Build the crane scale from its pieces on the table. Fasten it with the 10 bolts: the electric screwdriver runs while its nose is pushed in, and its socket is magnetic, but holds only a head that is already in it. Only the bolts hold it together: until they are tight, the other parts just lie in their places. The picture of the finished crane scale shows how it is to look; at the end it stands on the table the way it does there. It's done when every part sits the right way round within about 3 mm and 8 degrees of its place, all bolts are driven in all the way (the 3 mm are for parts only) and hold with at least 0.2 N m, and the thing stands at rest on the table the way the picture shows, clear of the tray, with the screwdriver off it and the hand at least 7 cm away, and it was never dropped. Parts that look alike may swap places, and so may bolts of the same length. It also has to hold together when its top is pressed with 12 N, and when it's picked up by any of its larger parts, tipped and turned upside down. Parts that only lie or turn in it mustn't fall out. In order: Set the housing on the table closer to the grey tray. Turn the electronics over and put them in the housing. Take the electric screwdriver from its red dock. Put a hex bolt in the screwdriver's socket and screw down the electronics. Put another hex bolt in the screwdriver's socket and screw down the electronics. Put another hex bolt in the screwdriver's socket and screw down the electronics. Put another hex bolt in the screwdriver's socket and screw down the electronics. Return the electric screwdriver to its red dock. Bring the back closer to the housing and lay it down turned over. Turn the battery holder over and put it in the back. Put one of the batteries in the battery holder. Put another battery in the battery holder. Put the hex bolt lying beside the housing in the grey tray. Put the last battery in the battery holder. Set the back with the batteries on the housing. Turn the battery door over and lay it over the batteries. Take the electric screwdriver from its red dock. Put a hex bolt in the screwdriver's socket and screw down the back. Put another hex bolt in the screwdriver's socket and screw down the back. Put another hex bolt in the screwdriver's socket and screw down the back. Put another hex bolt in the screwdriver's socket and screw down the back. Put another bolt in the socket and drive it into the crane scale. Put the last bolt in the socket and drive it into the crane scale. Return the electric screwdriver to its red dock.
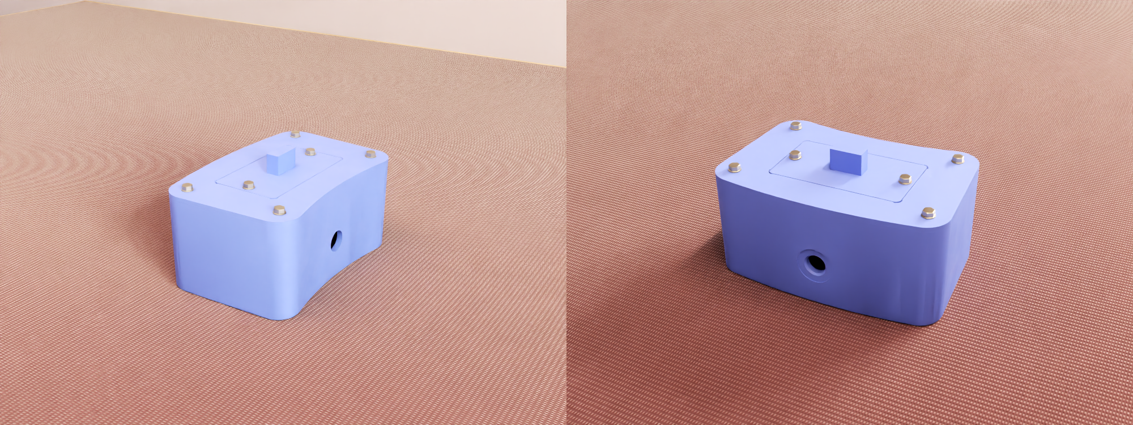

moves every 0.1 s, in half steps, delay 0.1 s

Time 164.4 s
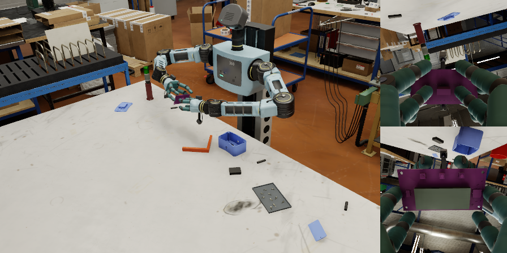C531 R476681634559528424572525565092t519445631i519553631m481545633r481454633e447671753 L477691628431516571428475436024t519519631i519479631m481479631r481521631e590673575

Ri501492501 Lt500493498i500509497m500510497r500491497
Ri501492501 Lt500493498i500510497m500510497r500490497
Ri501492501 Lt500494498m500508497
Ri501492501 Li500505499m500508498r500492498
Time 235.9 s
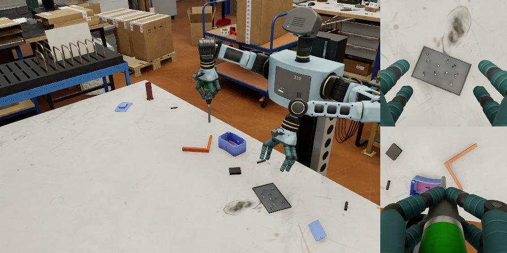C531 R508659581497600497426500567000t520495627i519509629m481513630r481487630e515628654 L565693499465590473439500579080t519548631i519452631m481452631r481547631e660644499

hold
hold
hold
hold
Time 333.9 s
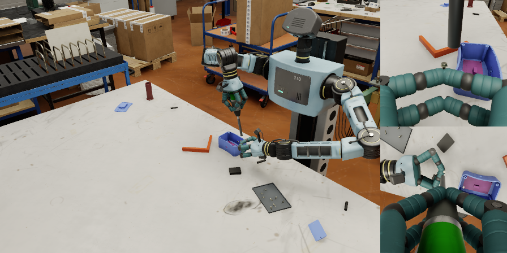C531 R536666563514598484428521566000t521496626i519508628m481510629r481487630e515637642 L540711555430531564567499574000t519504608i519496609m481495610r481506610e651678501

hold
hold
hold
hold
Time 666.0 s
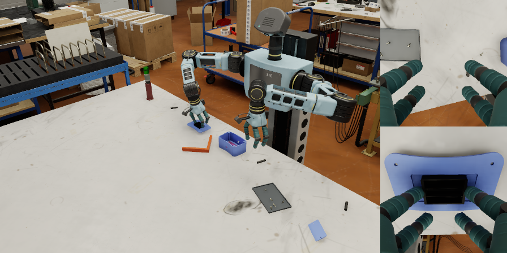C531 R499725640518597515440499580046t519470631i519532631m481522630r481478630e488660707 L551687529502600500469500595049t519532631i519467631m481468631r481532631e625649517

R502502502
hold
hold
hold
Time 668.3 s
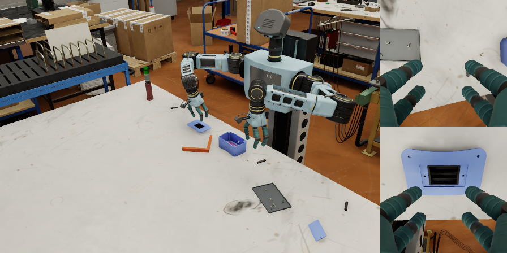C531 R498714639518597515440499580050t519467631i519533631m481531631r481469631e488662707 L551687529502600500469500595049t519532631i519467631m481468631r481532631e625650517

hold
hold
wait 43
Lt500504501i500496501m500496501r500504501
Lt500515502i500486502m500485502r500515502
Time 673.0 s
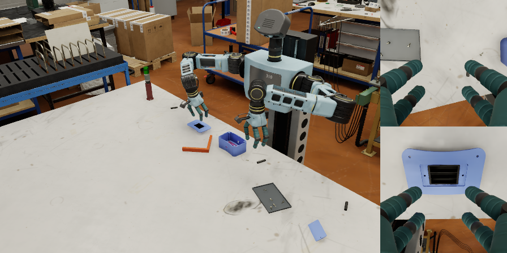C531 R497713639518597515440499580050t519467631i519533631m481532631r481467631e488662706 L551687529502600500469500595049t519532631i519467631m481468631r481532631e625650517

Lt500524502i500474502m500474502r500526502
Lt500525499i500471499m500471499r500529499
Lt500520498m500478498r500522498
hold
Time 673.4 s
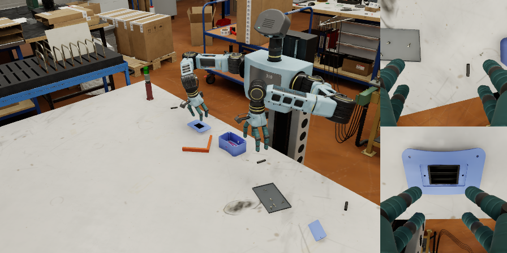C531 R497714639518597515440499580050t519467631i519533631m481532631r481467631e488662706 L551687529502600500469500595100t518558633i519442633m481442633r481558633e625650517

Lt500505499i500495499
hold
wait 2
R502492502
R502478502
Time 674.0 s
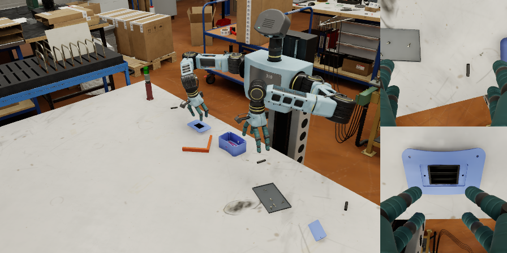C531 R497713639518597515440499580050t519467631i519533631m481532631r481467631e488662706 L551687529502600500469500595112t518566631i519434631m481434631r481566631e625650517

R502458500
R500438498
R500430498
R500434500
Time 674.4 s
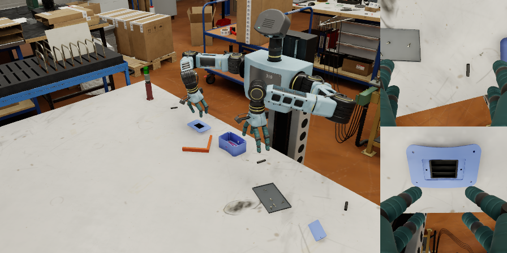C531 R497707639518597515440499580050t519467631i519533631m481532631r481467631e488661706 L551687529502600500469500595112t518566631i519434631m481434631r481566631e625650517

R500450502
R500470502
hold
hold
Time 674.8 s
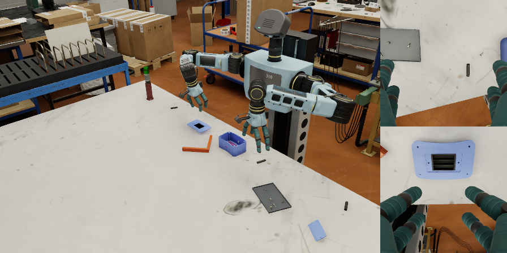C531 R497699639518597515440499580050t519467631i519533631m481532631r481467631e487658705 L551687529502600500469500595112t518566631i519434631m481434631r481566631e625650517

hold
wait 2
B497500500
B487500500
R504498503 B472500500
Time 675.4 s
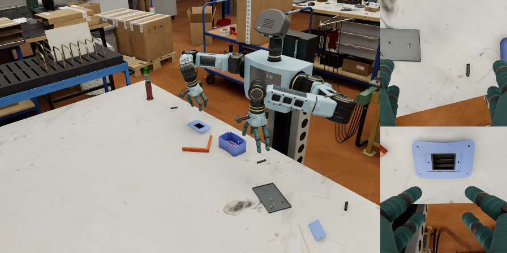C531 R497699639518597515440499580050t519467631i519533631m481532631r481467631e488658705 L551687530502600500469500595112t518566631i519434631m481434631r481566631e625650517

B457500500
B448500499
B446500499
B451500500
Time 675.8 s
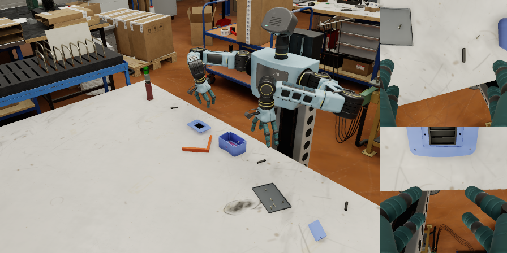C531 R510699649518597515440499580050t519467631i519533631m481532631r481467631e500658716 L564687540502600500469500595112t518566631i519434631m481434631r481566631e638650527

B462500500
B478500500
hold
hold
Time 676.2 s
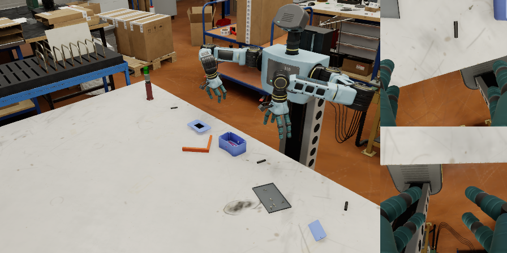C531 R524698660518597515440499580050t519467631i519533631m481532631r481467631e513658725 L578687550502600500469500595112t518566631i519434631m481434631r481566631e650650537

hold
hold
hold
hold
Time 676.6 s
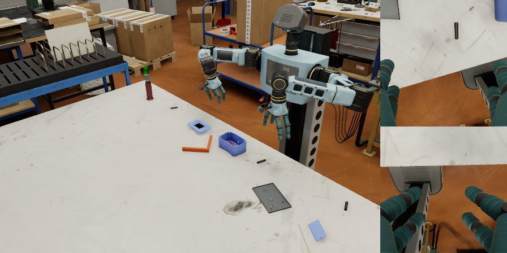C531 R522699659518597515440499580050t519467631i519533631m481532631r481467631e513658725 L576687549502600501469500595112t518566631i519434631m481434631r481566631e650650537

hold
hold
hold
hold
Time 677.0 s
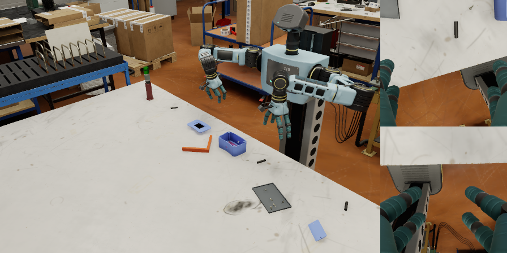C531 R523699659518597515440499580050t519467631i519533631m481532631r481467631e513658726 L577687550502600500469500595112t518566631i519434631m481434631r481566631e650650537

hold
hold
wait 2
L500504500502506500500t500492500i500508500m500509500r500491500
L496516499503522505500t500488500i500512500m500512500r500488500
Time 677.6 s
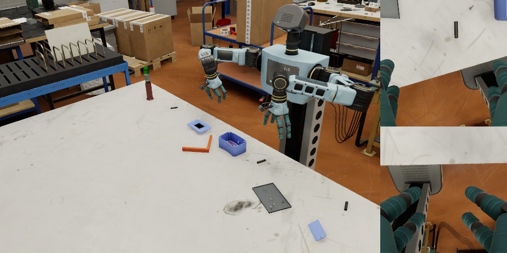C531 R523699659518597515440499580050t519467631i519533631m481532631r481467631e513658726 L577687550502600500469500595112t518566631i519434631m481434631r481566631e650650537

L491532496507544507500
L485550495512568512500t500490499i500510499m500510499r500490499
L481564492515586515500t500490499i500511499m500510499r500489499
L479572492517596518500t500489496i500511497m500511498r500489497
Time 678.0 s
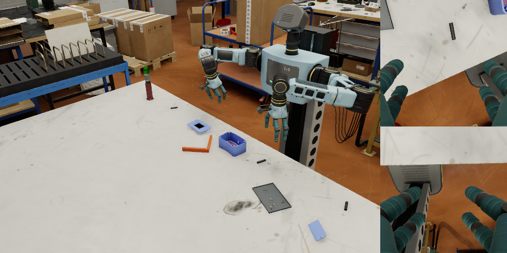C531 R523699659518597515440499580050t519467631i519533631m481532631r481467631e513658726 L576690549500600503483497598093t519554632i519445631m481445632r481555631e651652537

L481574492517598520500t500488488i500512490m500512491r500488490
L479574494513598525500t500483482i500516484m500515485r500484484
L479576494513598529500i500515484m500515483r500485484
L480576496510598532500t500500501i500504499m500504499r500496499e502530500
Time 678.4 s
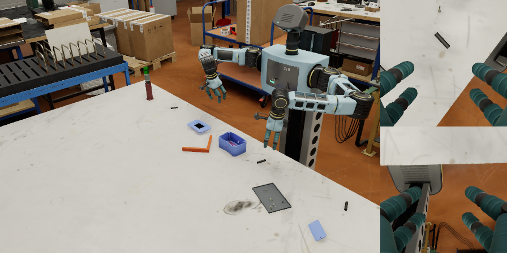C531 R523699659518597515440499580050t519467631i519533631m481532631r481467631e513658726 L572703548495599515541488590058t519536621i519462623m481461624r481538623e652658537

L482574497510594534500t500497500i500508497m500508497r500492497
L484566497508584532500t500492496i500512495m500512495r500488495
L487552495507566526500t500489493i500514492m500514492r500487492
L492532498503542517500i500508495m500509495
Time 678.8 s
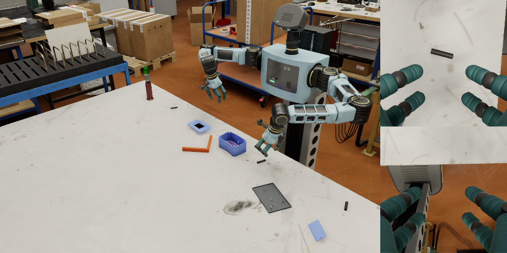C531 R523699659518597515440499580050t519467631i519533631m481532631r481467631e513658726 L569714548489596525579493561044t519530617i519471618m481470619r481529618e652663537

Lt500503499i500495498m500495498r500505498
Lt500506501i500491501m500492500r500508501
Li500492501m500492500r500508501
L500498500500500500500
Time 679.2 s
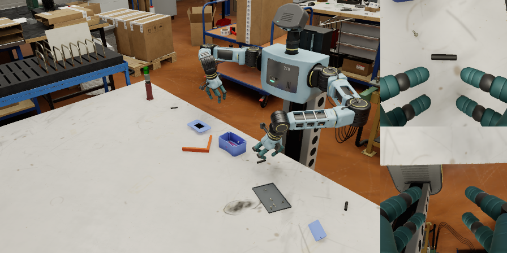C531 R523699659518597515440499580050t519467631i519533631m481532631r481467631e513658726 L567719547487595530591500540033t519526612i519476612m481476612r481524612e651665537

hold
hold
hold
hold
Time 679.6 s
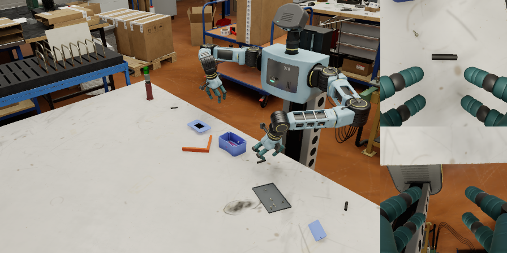C531 R523699659518597515440499580050t519467631i519533631m481532631r481467631e513658726 L567719547487595530591500540040t519528612i519472612m481472612r481528612e651665537

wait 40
L501504504496500499500
L500520510481502492500
L497538518468502486500
L497552518461502482500
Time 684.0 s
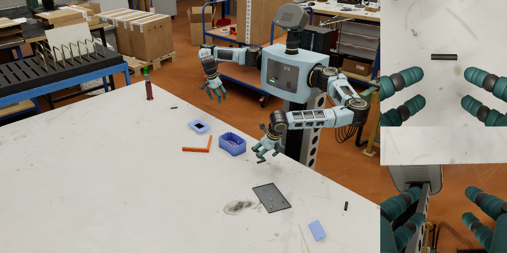C531 R523699659518597515440499580050t519467631i519533631m481532631r481467631e513658726 L567721548489596525592500540040t519528612i519472612m481472612r481528612e650665537

L495556517464500485500
L498556512476500489500
L500548508
L503532505
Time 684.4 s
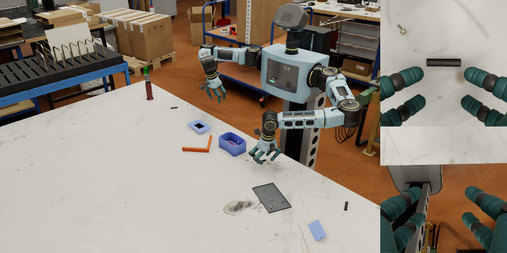C531 R523699659518597515440499580050t519467631i519533631m481532631r481467631e513658726 L566730550497600508592499540040t519528612i519472612m481472612r481528612e644666537

hold
hold
hold
hold
hold
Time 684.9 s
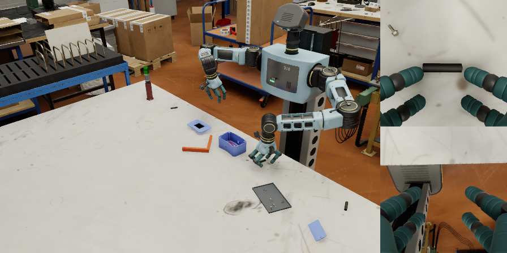C531 R523699659518597515440499580050t519467631i519533631m481532631r481467631e513658726 L567733550498600507592500540040t519528612i519472612m481472612r481528612e644667537

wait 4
L500500500
L500502500
L500506500
L500508500
L500508500
L500506500
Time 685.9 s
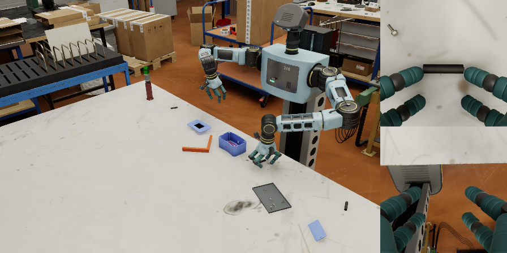C531 R523699659518597515440499580050t519467631i519533631m481532631r481467631e513658726 L566734550498600507592499540040t519528612i519472612m481472612r481528612e643668537

L502506500
L502506500
L502506500
L502498500
hold
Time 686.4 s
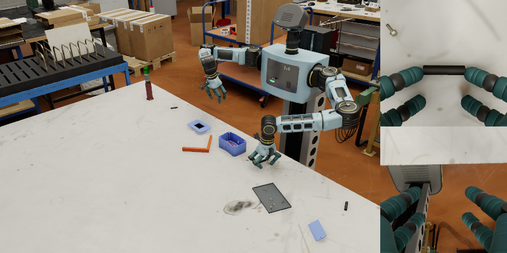C531 R523699659518597515440499580050t519467631i519533631m481532631r481467631e513658726 L566735550498600506592500540040t519528612i519472612m481472612r481528612e643668537

hold
hold
hold
hold
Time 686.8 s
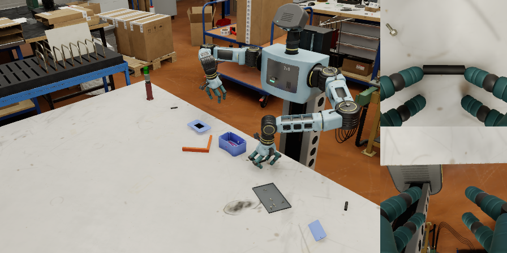C531 R523699659518597515440499580050t519467631i519533631m481532631r481467631e513658726 L566735550498600507592500540040t519528612i519472612m481472612r481528612e643668537

Lt500499499i500501499m500501499r500499499
Lt500491497i500509497m500509497r500491497
hold
Lt500501500i500499500m500509498r500491498
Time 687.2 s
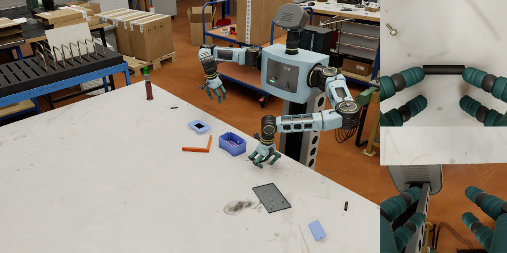C531 R523699659518597515440499580050t519467631i519533631m481532631r481467631e513658726 L566735550498600507592499540036t519526612i519473612m481474611r481526611e643668537

Lm500506499r500494499
Lm500506499r500494499
Lt500501500i500499500m500503500r500497500
L502500500t500498498i500503498m500502498r500498498
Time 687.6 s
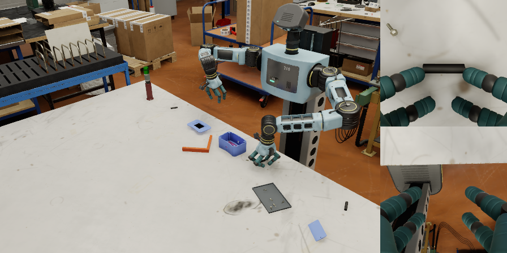C531 R523699659518597515440499580050t519467631i519533631m481532631r481467631e513658726 L566735550498600507592499540037t519527611i519473611m481484609r481516609e643668537

Lt500496498i500506497m500502497r500498497
Lt500497499i500505498m500502498r500498498
Lt500497499i500504498m500503499r500497499
Lt500497498i500504498m500505500r500496500
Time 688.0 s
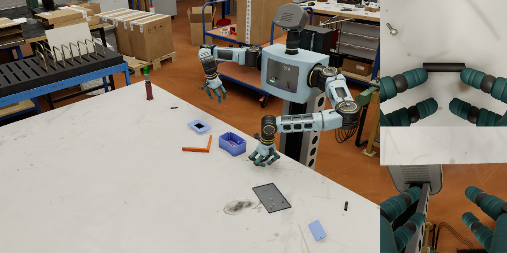C531 R523699659518597515440499580050t519467631i519533631m481532631r481467631e513658726 L566735550498600507592500540030t519524610i519477609m481486607r481514607e643668537

Lr500496500
Lt500497498
Li500505498m500502500r500498500
L502498500
L502496500r500499500
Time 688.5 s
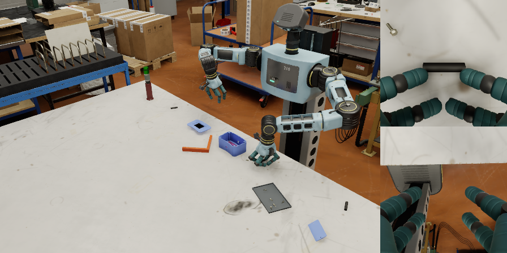C531 R523699659518597515440499580050t519467631i519533631m481532631r481467631e513658726 L566735550498600507592500540030t519523609i519477609m481491607r481509607e643668537

L500492500
L500486500
L500482502
L500478502
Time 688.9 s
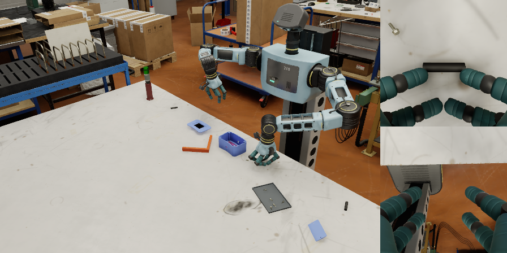C531 R523699659518597515440499580050t519467631i519533631m481532631r481467631e513658726 L566734550498600507592500540030t519523609i519477609m481491607r481509607e643668537

L502482502
hold
Lt500497499
hold
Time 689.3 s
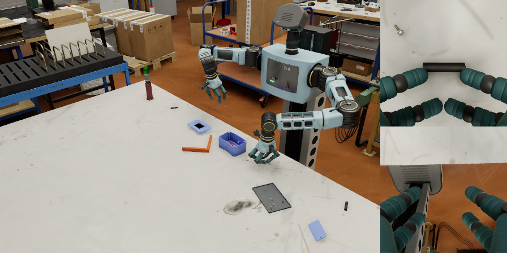C531 R523699659518597515440499580050t519467631i519533631m481532631r481467631e513658726 L566731550498600507592500540030t519523609i519477609m481491607r481509607e643667537

Li500505497
hold
hold
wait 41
L500488502
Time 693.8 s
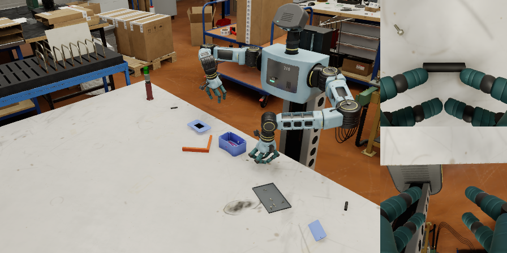C531 R523699659518597515440499580050t519467631i519533631m481532631r481467631e513658726 L566731550498600507592500540030t519523609i519477609m481491607r481509607e643667537

L500474502
L500452502
L502432500
L504410501
